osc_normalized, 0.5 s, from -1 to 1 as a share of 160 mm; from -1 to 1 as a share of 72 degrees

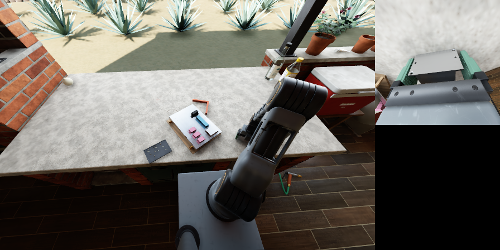R 383 -232 16, 0 0 -100, -51 -86 0, 88. Base. Head -4 54. Camera 13 161 716, 59 -4 -81, -7 -100 0

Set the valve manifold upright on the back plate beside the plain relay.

[0.000, 0.000, 0.000, 0.000, 0.000, 0.000, 0.43, 0.000, 0.000, 0.000, 0.000, 0.000]
